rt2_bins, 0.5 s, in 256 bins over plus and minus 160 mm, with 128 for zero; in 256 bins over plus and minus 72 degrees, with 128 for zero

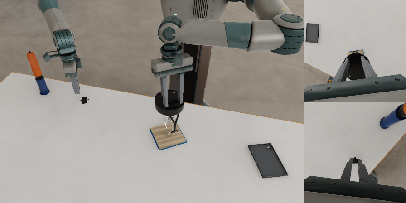R 462 -455 834, 0 1 -100, -89 -46 -1, 20. L 588 16 982, 15 10 -98, 56 -83 0, 45. Base. Camera 1274 125 1626, -71 -19 -68, -26 97 -1

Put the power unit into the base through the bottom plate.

0 128 128 128 128 128 128 215 130 127 127 123 135 128 186 128 128 128
